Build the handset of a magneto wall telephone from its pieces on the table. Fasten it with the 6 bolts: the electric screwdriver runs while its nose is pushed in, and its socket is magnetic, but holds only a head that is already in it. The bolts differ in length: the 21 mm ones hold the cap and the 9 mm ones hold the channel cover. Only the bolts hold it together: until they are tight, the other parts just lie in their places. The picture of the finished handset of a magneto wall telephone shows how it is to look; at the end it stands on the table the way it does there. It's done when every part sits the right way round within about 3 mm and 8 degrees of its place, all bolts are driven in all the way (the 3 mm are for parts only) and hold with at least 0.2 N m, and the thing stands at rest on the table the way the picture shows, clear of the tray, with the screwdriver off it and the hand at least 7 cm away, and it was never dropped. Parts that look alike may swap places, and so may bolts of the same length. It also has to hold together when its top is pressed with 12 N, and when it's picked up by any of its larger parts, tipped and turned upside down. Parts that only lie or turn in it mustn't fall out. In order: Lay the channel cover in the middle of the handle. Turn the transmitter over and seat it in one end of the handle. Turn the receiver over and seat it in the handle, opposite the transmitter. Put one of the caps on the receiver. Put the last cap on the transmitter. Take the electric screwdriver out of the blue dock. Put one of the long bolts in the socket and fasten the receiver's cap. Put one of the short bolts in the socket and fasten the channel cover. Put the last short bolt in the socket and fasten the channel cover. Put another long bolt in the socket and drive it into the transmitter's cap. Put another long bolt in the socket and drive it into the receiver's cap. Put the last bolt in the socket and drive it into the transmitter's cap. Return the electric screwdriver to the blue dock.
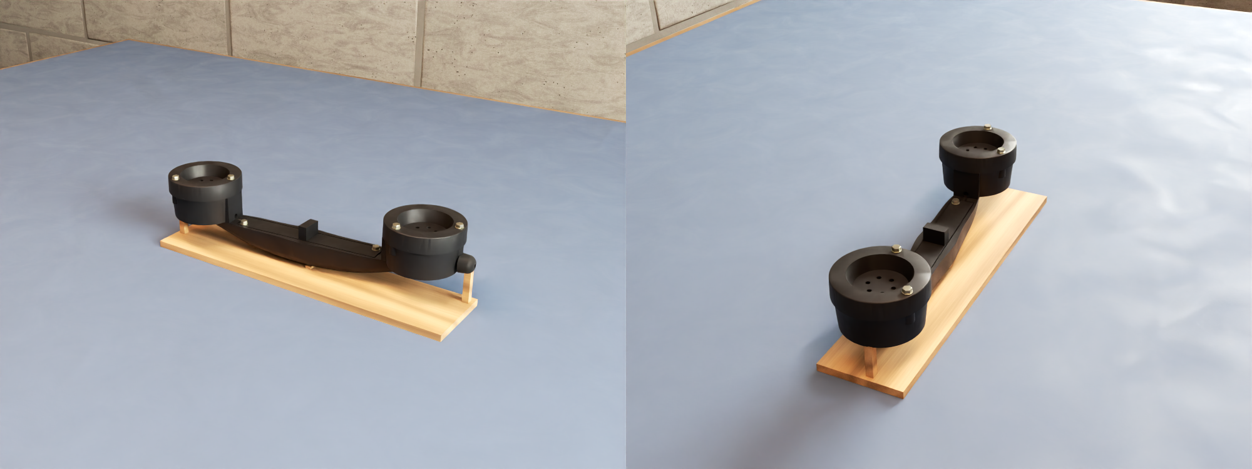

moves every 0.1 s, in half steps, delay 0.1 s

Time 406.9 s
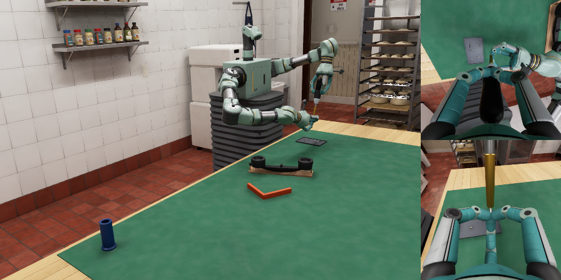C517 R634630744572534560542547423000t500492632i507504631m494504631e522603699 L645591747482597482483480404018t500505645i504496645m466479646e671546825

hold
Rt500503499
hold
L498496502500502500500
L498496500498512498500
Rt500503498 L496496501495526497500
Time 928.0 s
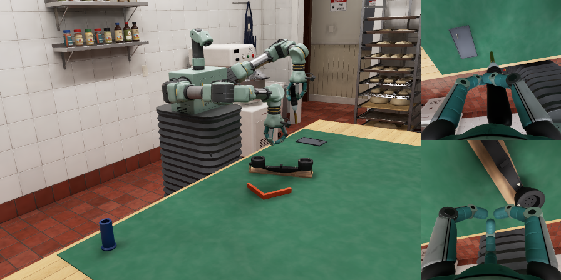C517 R572635673500600501400500491012t500486632i512507632m488507632e511565634 L614597740500600500464500407031t500490636i493482642m459503643e602536808

B500568502
B500570502
B499572502
B500573501
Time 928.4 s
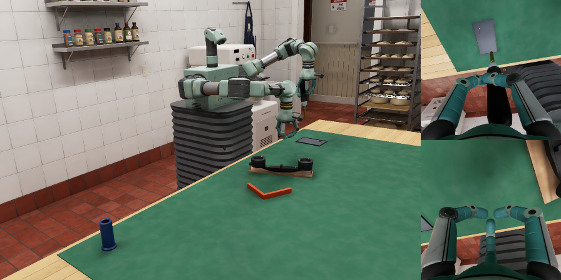C517 R590635695500600500400500491012t500486632i512507632m488507632e529565655 L632597762500600500465500406031t500490636i493482642m459503643e619536829

B500572501
B500571501
B499571502
B499569502
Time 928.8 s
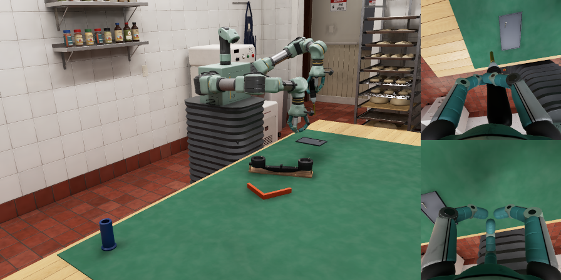C517 R609635717500600500400500491012t500486632i512507632m488507632e548565677 L650597785500600500465500406031t500490636i493482642m459503643e637536852

B500566501
B500563501
B500559501
B500554501
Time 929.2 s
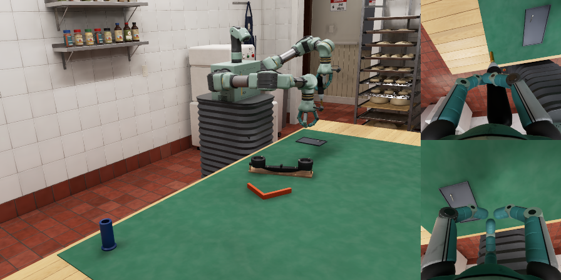C517 R626635738500600500400500490012t500486632i512507632m488507632e565565698 L667597806500600500465500406031t500490636i493482642m459503643e654536873

B500549501
B500544501
B499538501
B500532501
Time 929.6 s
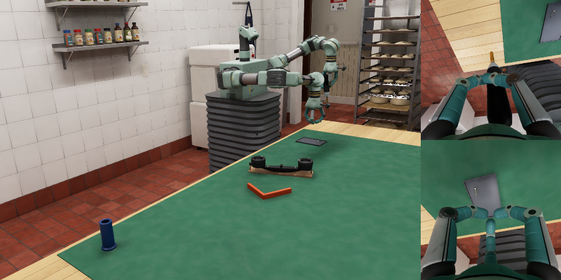C517 R638635753500600500401500490012t500486632i512507632m488507632e578565714 L679597821500600500466500406031t500490636i493482642m459503643e667535889

B500526501
B500519500
B500512500
hold
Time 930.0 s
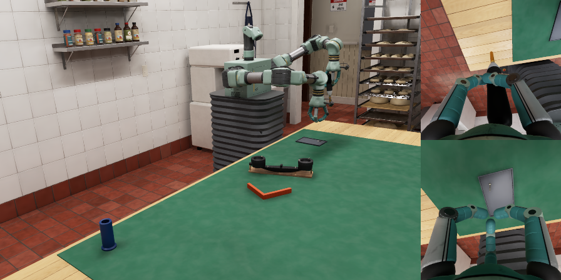C517 R645635761500600500401500490012t500486632i512507632m488507632e585565723 L686597829500600499466500406031t500490636i493482642m459503643e674535898

hold
hold
hold
hold
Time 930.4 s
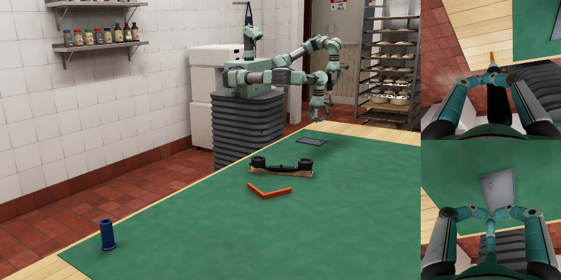C517 R645635761500600501401500490012t500486632i512507632m488507632e586565723 L686597829500600500466500406031t500490636i493482642m459503643e675535899

hold
hold
hold
hold
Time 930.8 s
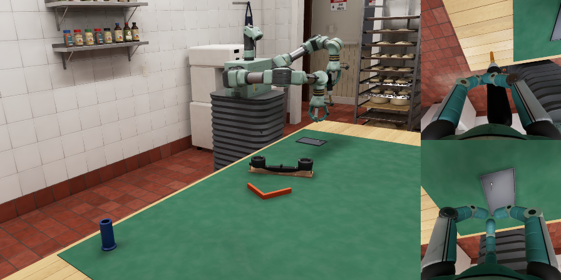C517 R645635762500600500401500490012t500486632i512507632m488507632e587565724 L686597830500600500466500406031t500490636i493482642m459503643e675536900

hold
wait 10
R496500499
R498514498
R500534498
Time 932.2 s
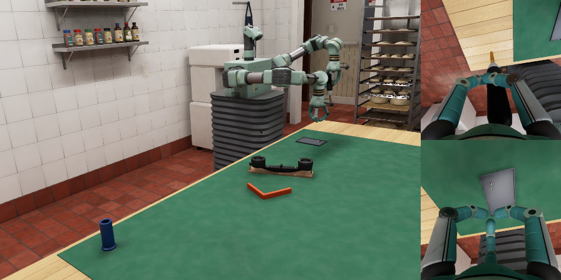C517 R645635761500600500401500490012t500486632i512507632m488507632e586565724 L686597830500600500466500406031t500490636i493482642m459503643e675536899

R501558496
R501574492500502500500
R501578492
R501574492
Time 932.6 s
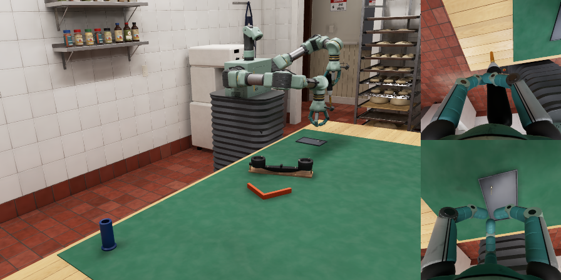C517 R645643761499600500401499490012t500486632i512507632m488507632e587570724 L686597830500600500466500406031t500490636i493482642m459503643e675536899

R501562496
R501550496
R500530498
hold
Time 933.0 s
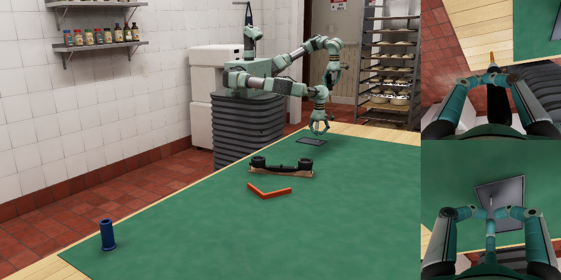C517 R646655760499600500400499491012t500486632i512507632m488507632e588578725 L686597830500600500466500406031t500490636i493482642m459503643e675536899

hold
hold
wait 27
R498498498t500501500i499499500m501500500
R501504494
